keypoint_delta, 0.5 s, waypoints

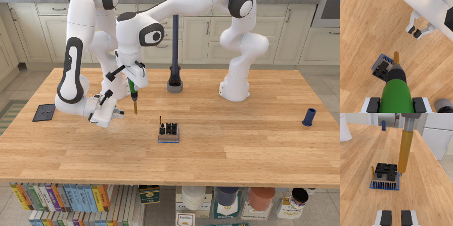R -224 740 959, 97 24 -2, 0 -9 -100, 10. L -153 578 952, 0 100 0, -56 0 83, 35. Camera 894, 0 61 79, 100 0 0

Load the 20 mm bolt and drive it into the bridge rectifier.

R445508525494522494503491507 L605551502520500471482500529
